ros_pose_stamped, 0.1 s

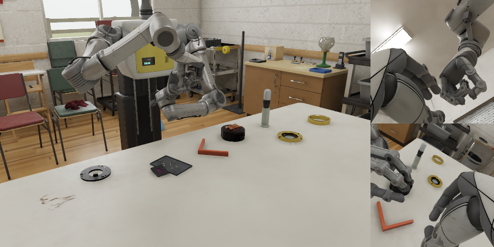R 606 -132 331, -14 7 -99, 2 100 7, 1, tips 18 38 122, 19 64 124, 7 47 76, -11 45 69. L 533 -91 325, 100 0 0, 0 0 -100, 26, tips 15 -30 134, 26 -71 136, 7 -72 135, -11 -43 71. Base. Camera 1480 -739 583, -78 52 -35, 56 83 -2
right_pose: {position: {x: 0.6062, y: -0.1318, z: 0.3311}, orientation: {x: -0.009, y: -0.997, z: -0.035, w: 0.069}}
right_gripper: {position: 0.0011}
right_thumb: {thumb_x: 0.0176, thumb_y: 0.0380, thumb_z: 0.1222}
right_index: {index_x: 0.0189, index_y: 0.0639, index_z: 0.1235}
right_middle: {middle_x: 0.0070, middle_y: 0.0467, middle_z: 0.0761}
right_ring: {ring_x: -0.0106, ring_y: 0.0445, ring_z: 0.0688}
left_pose: {position: {x: 0.5333, y: -0.0914, z: 0.3246}, orientation: {x: -0.499, y: 0.501, z: -0.499, w: 0.501}}
left_gripper: {position: 0.0256}
left_thumb: {thumb_x: 0.0151, thumb_y: -0.0296, thumb_z: 0.1339}
left_index: {index_x: 0.0255, index_y: -0.0712, index_z: 0.1356}
left_middle: {middle_x: 0.0069, middle_y: -0.0716, middle_z: 0.1351}
left_ring: {ring_x: -0.0110, ring_y: -0.0434, ring_z: 0.0714}
base: {forward: 0.0000, left: 0.0000, turn_left: 0.000}

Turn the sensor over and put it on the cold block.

right_pose: {position: {x: 0.6061, y: -0.1319, z: 0.3312}, orientation: {x: -0.009, y: -0.997, z: -0.035, w: 0.069}}
right_gripper: {position: 0.0039}
right_thumb: {thumb_x: 0.0178, thumb_y: 0.0357, thumb_z: 0.1224}
right_index: {index_x: 0.0188, index_y: 0.0656, index_z: 0.1236}
right_middle: {middle_x: 0.0070, middle_y: 0.0469, middle_z: 0.0784}
right_ring: {ring_x: -0.0107, ring_y: 0.0433, ring_z: 0.0712}
left_pose: {position: {x: 0.5332, y: -0.0914, z: 0.3246}, orientation: {x: -0.499, y: 0.501, z: -0.499, w: 0.501}}
left_gripper: {position: 0.0260}
left_thumb: {thumb_x: 0.0156, thumb_y: -0.0293, thumb_z: 0.1340}
left_index: {index_x: 0.0258, index_y: -0.0712, index_z: 0.1351}
left_middle: {middle_x: 0.0069, middle_y: -0.0716, middle_z: 0.1347}
left_ring: {ring_x: -0.0110, ring_y: -0.0434, ring_z: 0.0715}
base: {forward: 0.0000, left: 0.0002, turn_left: 0.000}
